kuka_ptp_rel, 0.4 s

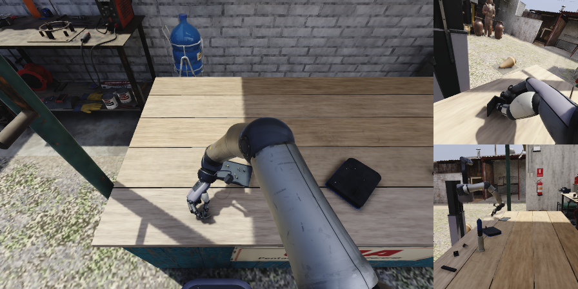R joints 106 -14 15 76 -154 68 78, 351 46 27, -50 -24 -83, -43 90 0, 0, tips 13 34 104, 20 45 105, 4 43 105, -9 34 50. Torso joints 739. Base. Head 0 50. Camera 128 0 647, 64 0 -77, 0 -100 0

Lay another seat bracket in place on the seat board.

PTP_REL {A1 6.11, A2 2.88, A3 3.16, A4 11.40, A5 0.11, A6 -12.83, A7 -14.25}
SET_ring({ring_x 0.0, ring_y 1.0, ring_z -2.2})
SET_torso({t1 0.9})
